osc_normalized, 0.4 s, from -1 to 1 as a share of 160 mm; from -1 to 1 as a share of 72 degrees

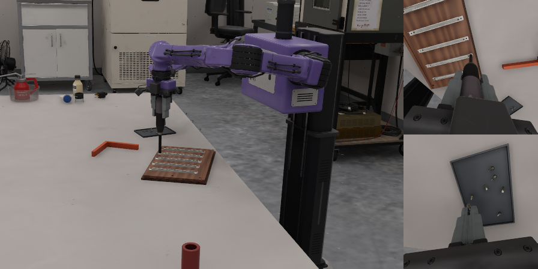R 425 -274 50, -3 12 -99, 5 -99 -12, 3. L 523 0 166, 0 0 -100, 58 -82 0, 32. Base. Camera 1130 1771 667, -38 -88 -29, -92 39 4

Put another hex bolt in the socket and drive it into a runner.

[0.027, 0.204, 0.000, 0.080, 0.132, -0.534, 0.88, 0.000, 0.000, 0.000, 0.000, 0.000, 0.000, 0.53, 0.000, 0.000, 0.000]
